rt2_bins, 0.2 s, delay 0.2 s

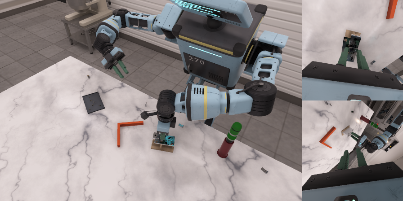R 455 -279 225, 25 88 -42, -57 48 67, 24. L 552 23 84, 0 -1 -100, -91 -41 1, 27. Base. Camera 990 261 798, -58 -40 -71, -58 81 1

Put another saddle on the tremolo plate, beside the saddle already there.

0 125 99 114 114 171 98 200 128 128 128 128 128 128 255 128 128 128
